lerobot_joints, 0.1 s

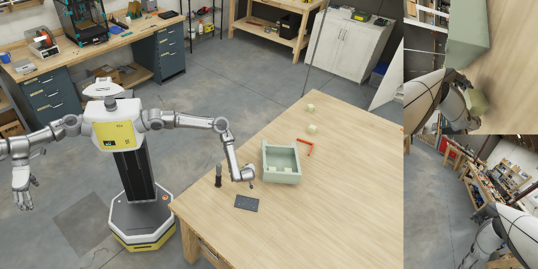R joints 73 72 -28 104 -103 100 -138, 576 -276 521, 0 0 -100, 100 0 0, 104, tips 9 -10 133, 25 112 135, 7 113 135, -11 113 131. L joints -4 82 -40 77 71 -94 106, 145 785 35, -54 -37 -76, 57 -82 0, 65, tips 12 -11 133, 25 -92 135, 7 -92 135, -11 -43 71. Torso joints 760. Base. Camera 1381 402 1554, -73 6 -68, 9 100 -1
{"right_j1.pos": 73.3, "right_j2.pos": 72.4, "right_j3.pos": -28.4, "right_j4.pos": 104.0, "right_j5.pos": -103.2, "right_j6.pos": 100.0, "right_j7.pos": -137.7, "right_grip.pos": 100, "right_thumb_x.pos": 8.8, "right_thumb_y.pos": -9.9, "right_thumb_z.pos": 133.1, "right_index_x.pos": 24.9, "right_index_y.pos": 112.3, "right_index_z.pos": 134.9, "right_middle_x.pos": 6.5, "right_middle_y.pos": 112.7, "right_middle_z.pos": 135.3, "right_ring_x.pos": -11.4, "right_ring_y.pos": 113.1, "right_ring_z.pos": 131.3, "left_j1.pos": -4.2, "left_j2.pos": 82.5, "left_j3.pos": -40.5, "left_j4.pos": 76.7, "left_j5.pos": 70.8, "left_j6.pos": -94.1, "left_j7.pos": 105.8, "left_grip.pos": 62, "left_thumb_x.pos": 12.1, "left_thumb_y.pos": -10.8, "left_thumb_z.pos": 133.5, "left_index_x.pos": 25.3, "left_index_y.pos": -91.6, "left_index_z.pos": 135.4, "left_middle_x.pos": 7.0, "left_middle_y.pos": -91.9, "left_middle_z.pos": 135.3, "left_ring_x.pos": -10.7, "left_ring_y.pos": -43.2, "left_ring_z.pos": 71.1, "t1.pos": 760.2, "forward.pos": 0.0, "left.pos": 0.0, "turn_left.pos": 0.0}

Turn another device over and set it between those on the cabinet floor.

{"right_j1.pos": 73.3, "right_j2.pos": 72.4, "right_j3.pos": -28.4, "right_j4.pos": 104.0, "right_j5.pos": -103.2, "right_j6.pos": 100.0, "right_j7.pos": -137.7, "right_grip.pos": 100, "right_thumb_x.pos": 8.8, "right_thumb_y.pos": -9.9, "right_thumb_z.pos": 133.1, "right_index_x.pos": 24.9, "right_index_y.pos": 112.2, "right_index_z.pos": 134.9, "right_middle_x.pos": 6.5, "right_middle_y.pos": 112.7, "right_middle_z.pos": 135.4, "right_ring_x.pos": -11.4, "right_ring_y.pos": 113.1, "right_ring_z.pos": 131.4, "left_j1.pos": -4.2, "left_j2.pos": 82.5, "left_j3.pos": -40.5, "left_j4.pos": 76.7, "left_j5.pos": 70.8, "left_j6.pos": -94.1, "left_j7.pos": 105.8, "left_grip.pos": 56, "left_thumb_x.pos": 12.6, "left_thumb_y.pos": -15.8, "left_thumb_z.pos": 134.5, "left_index_x.pos": 25.3, "left_index_y.pos": -87.1, "left_index_z.pos": 135.4, "left_middle_x.pos": 7.0, "left_middle_y.pos": -87.9, "left_middle_z.pos": 135.3, "left_ring_x.pos": -10.7, "left_ring_y.pos": -43.2, "left_ring_z.pos": 70.7, "t1.pos": 760.2, "forward.pos": 0.0, "left.pos": -0.1, "turn_left.pos": 0.0}
